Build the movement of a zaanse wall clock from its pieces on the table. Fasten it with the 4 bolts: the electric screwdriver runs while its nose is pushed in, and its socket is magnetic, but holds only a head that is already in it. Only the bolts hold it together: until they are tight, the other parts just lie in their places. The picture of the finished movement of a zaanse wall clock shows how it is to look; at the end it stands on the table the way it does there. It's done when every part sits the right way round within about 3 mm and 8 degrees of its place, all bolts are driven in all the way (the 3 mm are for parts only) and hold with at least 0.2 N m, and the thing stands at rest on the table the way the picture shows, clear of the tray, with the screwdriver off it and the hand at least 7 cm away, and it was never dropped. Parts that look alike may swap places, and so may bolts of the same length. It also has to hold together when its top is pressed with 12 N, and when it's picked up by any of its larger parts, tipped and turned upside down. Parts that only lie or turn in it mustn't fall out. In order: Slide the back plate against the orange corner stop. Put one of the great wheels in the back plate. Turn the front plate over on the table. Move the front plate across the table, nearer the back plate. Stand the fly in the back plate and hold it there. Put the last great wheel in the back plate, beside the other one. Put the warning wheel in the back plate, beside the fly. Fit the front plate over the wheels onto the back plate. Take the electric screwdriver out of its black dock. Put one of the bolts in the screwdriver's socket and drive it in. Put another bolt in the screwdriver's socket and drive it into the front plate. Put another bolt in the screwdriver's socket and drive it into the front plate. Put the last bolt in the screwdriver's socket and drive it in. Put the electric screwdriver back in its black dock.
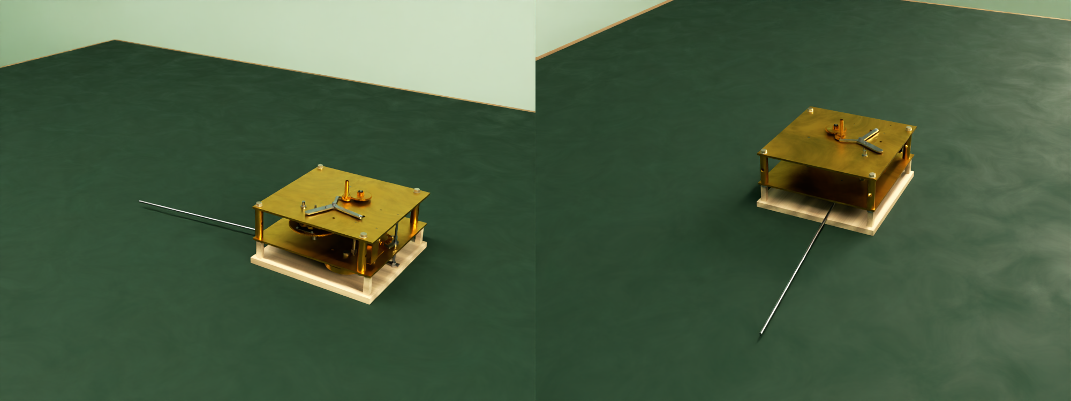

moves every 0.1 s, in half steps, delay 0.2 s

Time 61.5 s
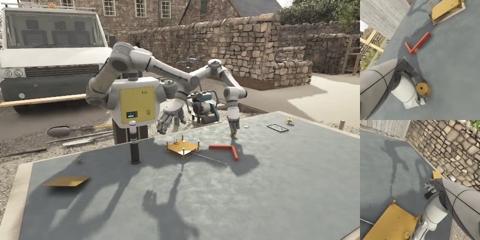C519 R493602504500600502430502428104t506468620i525634620m506634621r489634617e437515503 L581628561516598509513489599020t514475634i517425635m507453577r489457568e563544661

Lt500489498i501511498m500500497r500499497
Lt501487497i502512497m500500497r500499497
Lt501486497i502514497m500500497r500499497
Lt501486497m500500497r500499497
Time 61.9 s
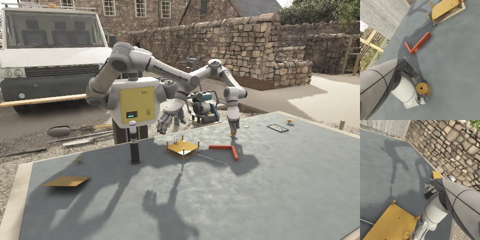C519 R493602504500600502430502428104t506468620i525634620m506634621r489634617e437515503 L581628561516598509513489599019t515474634i517426635m507453573r489456565e563545661

Lt500486497m500499497
Lt500486497r500499498
Lt500486497m500499498r500499499
Lt500487497r500499499
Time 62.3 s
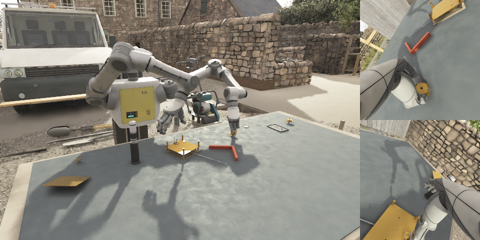C519 R493602504500600502430502428104t506468620i525634620m506634621r489634617e437515503 L581628561516598509513489599019t515474634i517426635m507452569r489455561e563545661

Lt500487497m500499499
Lt500487497
Lt500486497
Lt500486497
Lt500486497
Lt500487497
Lt500487497
Lt500487497
Lt500487497
Lt500487497
Lt500487497
Lt500487497
Lt500487497
Lt500487497
Lt500487497
Lt500487497
Lt500487497
Lt500487497
Lt500487497
Lt500487497
Lt500487497
Lt500487497
Lt500487497
Lt499487497
Lt499487497
Lt499487497
Lt499487497
Lt499487497
Lt499487497
Lt499487497
Lt499487497
Lt499487497
Lt499487497
Lt499487497
Lt499487497
Lt499487497
Lt499487497
Lt499487497
Lt499487497
Rt500502502i498497503m500492502r500498501 Lt499487497
Rt501508506i495491508m498460504r499479506 Lt499487497
Rt502515510i493483512m499427485r498432497 Lt499487497
Rt502517510i493482511m500429466r499418471 Lt499487497
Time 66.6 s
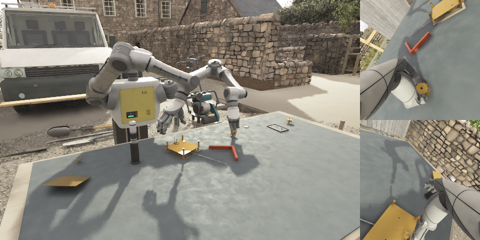C519 R493602504500600502430502428104t507469621i524632622m506629622r489633618e437515503 L581628561516598509513489599019t515474634i517426635m507451568r489454560e563545661

Rt502513507i496486507m502455461r501436449 Lt499487497
Rt501508504i498493503m501484475r502474458 Lt499487497
Lt499487497
Rm500498494r501499494 Lt499487497
